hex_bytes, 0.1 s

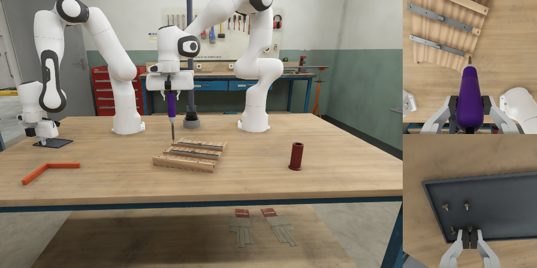R -767 410 1052, 0 100 -1, 94 0 -33, 2. L -133 191 1019, 1 100 0, -100 1 -4, 33. Camera 1186, 0 33 94, 100 0 0

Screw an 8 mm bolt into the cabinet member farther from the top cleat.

7F98077D1800800800FF0801801815800800800FFB
